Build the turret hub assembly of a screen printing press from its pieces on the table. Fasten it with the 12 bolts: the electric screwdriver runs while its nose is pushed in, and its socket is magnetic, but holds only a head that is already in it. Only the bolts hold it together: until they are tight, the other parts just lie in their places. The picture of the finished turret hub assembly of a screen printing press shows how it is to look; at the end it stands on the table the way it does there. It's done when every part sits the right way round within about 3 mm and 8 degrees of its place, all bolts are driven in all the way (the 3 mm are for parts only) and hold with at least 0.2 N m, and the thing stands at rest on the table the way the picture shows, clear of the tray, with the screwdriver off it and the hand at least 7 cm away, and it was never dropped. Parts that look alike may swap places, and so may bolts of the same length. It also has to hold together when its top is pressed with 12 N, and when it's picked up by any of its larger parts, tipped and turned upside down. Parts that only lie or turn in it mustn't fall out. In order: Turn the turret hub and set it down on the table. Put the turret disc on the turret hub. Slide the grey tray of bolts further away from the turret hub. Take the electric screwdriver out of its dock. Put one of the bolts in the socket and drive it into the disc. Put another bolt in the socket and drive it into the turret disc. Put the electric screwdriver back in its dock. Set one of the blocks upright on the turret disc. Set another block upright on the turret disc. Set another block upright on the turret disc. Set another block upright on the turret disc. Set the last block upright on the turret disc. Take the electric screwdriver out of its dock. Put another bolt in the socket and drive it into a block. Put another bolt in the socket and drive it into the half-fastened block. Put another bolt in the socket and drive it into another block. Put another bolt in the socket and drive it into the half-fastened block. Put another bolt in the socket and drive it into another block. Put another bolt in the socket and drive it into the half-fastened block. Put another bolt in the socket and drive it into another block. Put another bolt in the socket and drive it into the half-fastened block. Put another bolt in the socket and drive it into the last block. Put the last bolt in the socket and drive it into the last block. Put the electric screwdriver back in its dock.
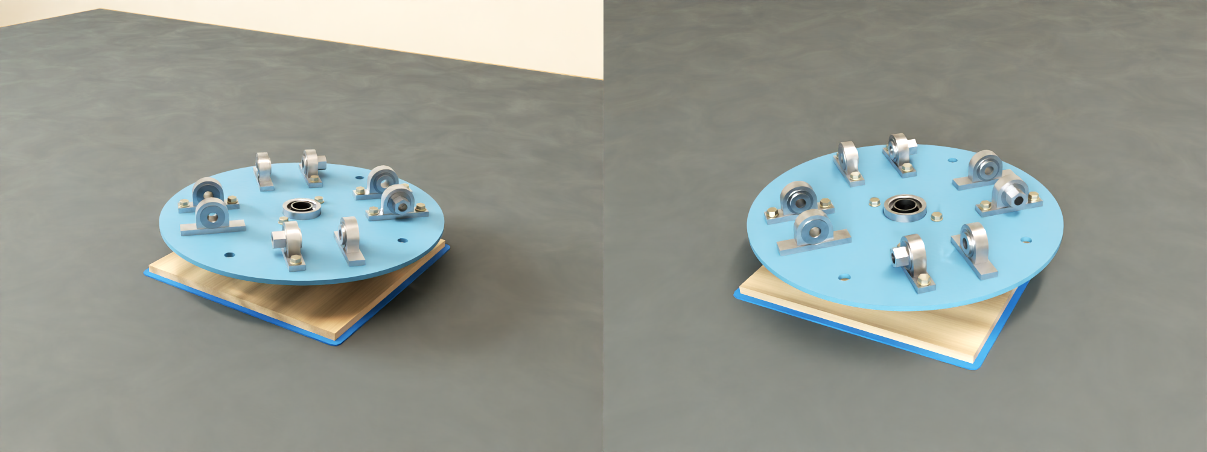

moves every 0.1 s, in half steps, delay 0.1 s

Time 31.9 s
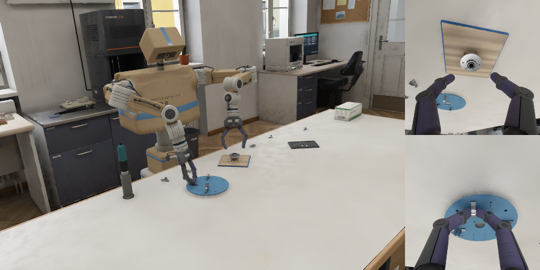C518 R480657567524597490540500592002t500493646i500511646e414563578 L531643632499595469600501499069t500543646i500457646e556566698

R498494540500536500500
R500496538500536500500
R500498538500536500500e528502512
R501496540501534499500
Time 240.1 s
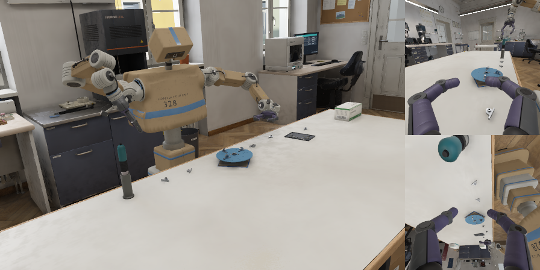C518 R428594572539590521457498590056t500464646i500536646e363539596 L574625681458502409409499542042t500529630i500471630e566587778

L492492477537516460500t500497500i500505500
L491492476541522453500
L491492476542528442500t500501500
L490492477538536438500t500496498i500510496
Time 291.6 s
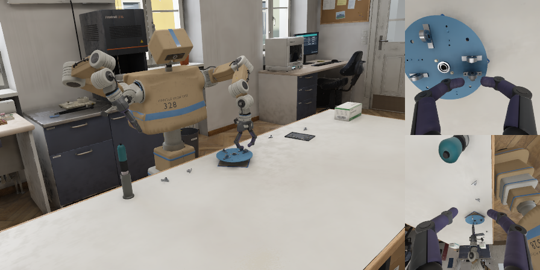C518 R428595571539590521457498590056t500464646i500536646e363539597 L545649637499600500584501555027t500522630i500479630e548554686

L501516501
L500512503
L498508504
L498504504
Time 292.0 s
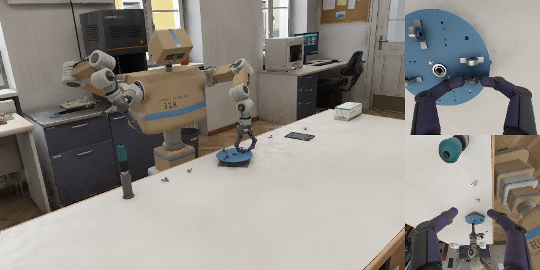C518 R428595571539590521457498590056t500464646i500536646e363539597 L545653637499600499584501555027t500522630i500479630e548557685

hold
Lt500501500
hold
Li500499501
Lt500501501
Lt500497501i500502501
Lt500495501i500504501
Lt500500501i500505500
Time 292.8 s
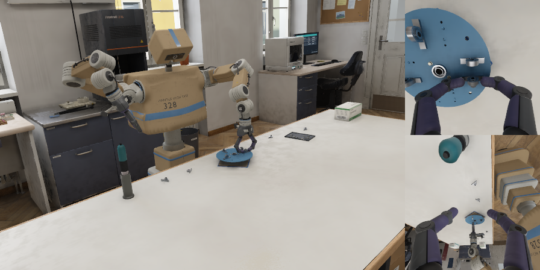C518 R428595571539590521457498590056t500464646i500536646e363539597 L545653637499600499584501555026t500522630i500479630e548557685

Lt500498499i500505498
Lt500494496i500511494
Lt500489495i500515492
Lt500490496
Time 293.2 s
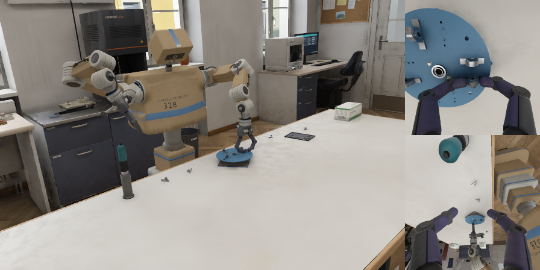C518 R428595571539590521457498590056t500464646i500536646e363539597 L544654637499600499584501555016t500518628i500486628e548557685

Lt500491497
Li500513494
L500496503t500491496
L500484503t500491496i500515493
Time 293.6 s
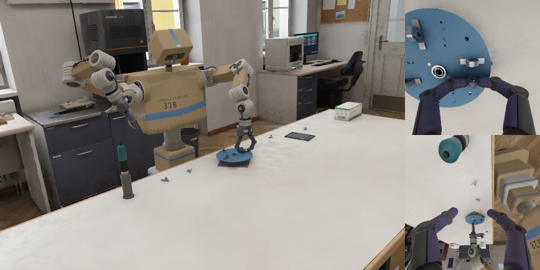C518 R428595571539590521457498590056t500464646i500536646e363539597 L544654637499600499584501555015t500516629i500485629e548557685

L500466503t500490495i500515492
L500452503
L500444503
L501448501e487466504
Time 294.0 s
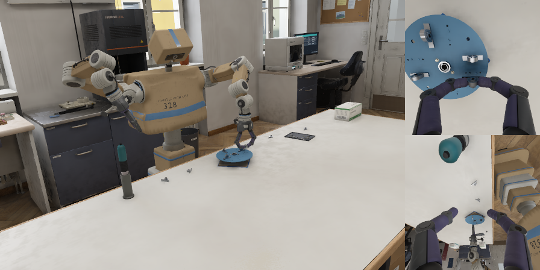C518 R428595571539590521457498590056t500464646i500536646e363539597 L544646637500600499584501555014t500516629i500485630e548554687

L500456503
L501468504
L501478504
L500488503
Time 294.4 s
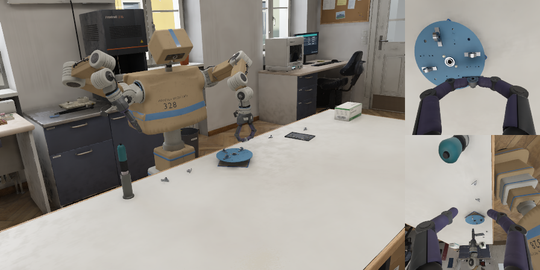C518 R428595571539590521457498590056t500464646i500536646e363539597 L545638637500600499584501555014t500516629i500485630e546547688

hold
Lt500491495
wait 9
Lt500491496i500516491
hold
